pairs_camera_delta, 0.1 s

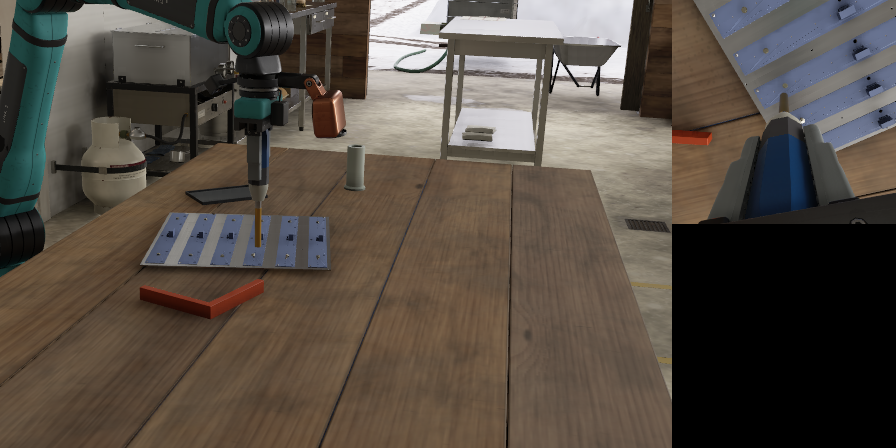R -126 -88 1473, -3 96 29, 22 -27 93, 31. Base. Camera 502, 3 -96 -29

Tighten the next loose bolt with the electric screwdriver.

position x=+0 y=-1 z=+0 grip=-31 | base forward=+0 left=+0 turn_left=+0.0
